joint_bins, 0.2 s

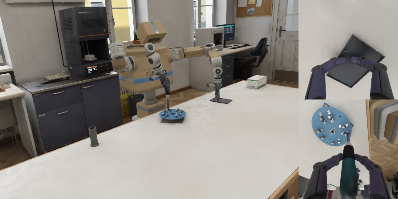R joints 126 35 -101 124 -61 18 26, 357 -124 188, 12 34 -93, -94 35 1, 24, tips 0 -19 145, 0 21 146. L joints 104 42 -118 91 -65 7 94, 440 331 8, 5 -6 -100, -70 71 -7, 6, tips 0 12 130, 0 -11 130. Torso joints 396. Base. Camera 1536 -1215 643, -75 59 -31, 63 77 -7

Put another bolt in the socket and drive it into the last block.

128 128 128 128 128 128 128 18 128 128 128 128 128 128 126 128 128 128 130 126 128 14 128 128 128 128 128 128 128 128 128 128
